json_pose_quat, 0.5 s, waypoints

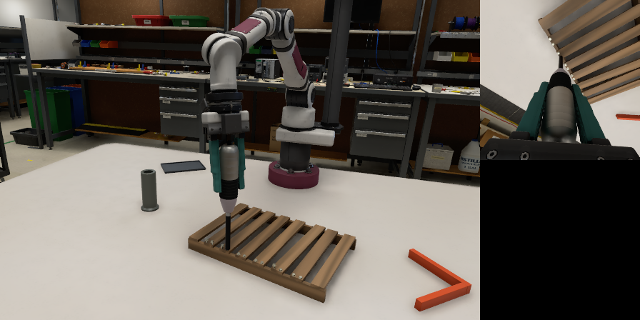R 534 -56 177, 14 13 -98, -64 77 1, 36. Camera 1126 136 428, -91 -27 -31, -29 96 3
{"arm": {"position": [0.534, -0.056, 0.177], "rotation": [0.088, -0.338, 0.936, 0.036], "gripper": 0.036}}

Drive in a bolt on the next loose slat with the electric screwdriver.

{"arm": {"position": [0.534, -0.057, 0.172], "rotation": [0.091, -0.339, 0.936, 0.028], "gripper": 0.026}}
